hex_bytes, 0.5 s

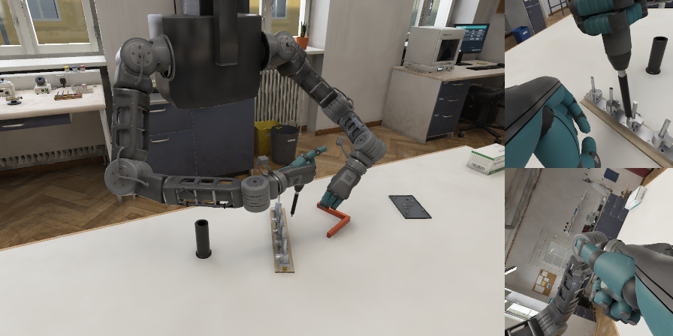R 157 394 857, 20 -19 96, 98 10 -18, 0, tips 66 95 80, 22 35 70, 5 31 62, -11 34 68. L 221 555 830, -37 90 23, 44 -4 89, 1, tips 17 -35 106, 18 -58 108, 6 -43 74, -10 -40 66. Base. Camera 685, 1 46 89, 100 -1 0

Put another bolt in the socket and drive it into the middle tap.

64A6589369076726F4FFF8008008008008008008008008008008008008248357F57AF737998FE4800800800800800800800800800800800800800800800
